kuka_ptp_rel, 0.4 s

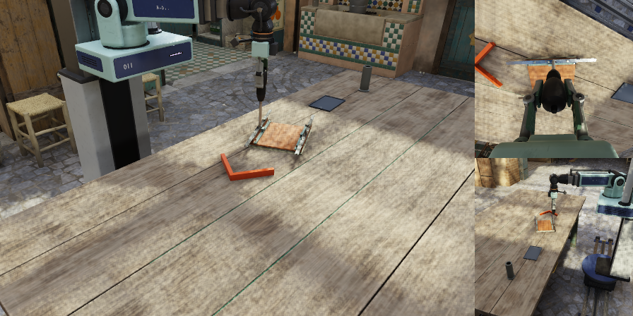R joints -25 91 19 19 0 -92 0, 501 205 195, 0 0 -100, -41 91 0, 37. Torso joints 680. Base. Camera 1292 -750 610, -60 63 -50, 73 68 0

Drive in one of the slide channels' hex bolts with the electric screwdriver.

PTP_REL {A1 0.01, A2 -0.10, A3 -0.1, A4 -0.1, A5 0.00, A6 0.11, A7 -0.01}
GRIP(0.0)
